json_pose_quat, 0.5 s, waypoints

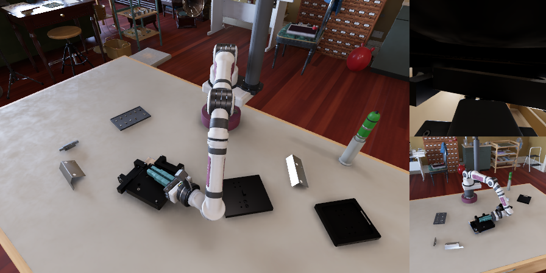R 409 9 51, -3 -99 -14, 100 -3 2, 6. Camera 693 424 652, -59 -43 -68, -60 80 1
{"arm": {"position": [0.409, 0.009, 0.051], "rotation": [0.461, 0.546, 0.520, -0.468], "gripper": 0.006}}

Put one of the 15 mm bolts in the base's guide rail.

{"arm": {"position": [0.409, 0.010, 0.048], "rotation": [0.459, 0.544, 0.522, -0.470], "gripper": 0.000}}
